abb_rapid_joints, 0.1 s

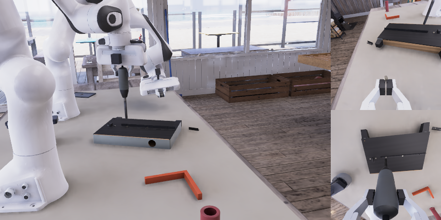R joints 27 -14 24 144 8 47 -13, 340 -13 263, 1 3 -100, 85 -53 0, 38. L joints -14 28 12 129 72 66 19, 536 227 97, -4 -91 -40, -99 9 -11, 2. Camera 260 -1189 486, 19 93 -31, 98 -21 -4
T_ROB_R: MoveAbsJ [26.6,-14.1,24.3,144.3,8.5,47.2,-13.2], vmax, fine, tool0;
T_ROB_R: g_MoveTo 37.7;
T_ROB_L: MoveAbsJ [-14.5,28.3,11.5,129.4,71.6,65.8,19.0], vmax, fine, tool0;
T_ROB_L: g_MoveTo 2.1;

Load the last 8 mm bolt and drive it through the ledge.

T_ROB_R: MoveAbsJ [26.6,-14.2,24.3,144.3,8.5,47.4,-13.3], vmax, fine, tool0;
T_ROB_R: g_MoveTo 0.0;
T_ROB_L: MoveAbsJ [-12.9,28.2,15.2,131.8,79.3,64.5,17.3], vmax, fine, tool0;
T_ROB_L: g_MoveTo 3.9;
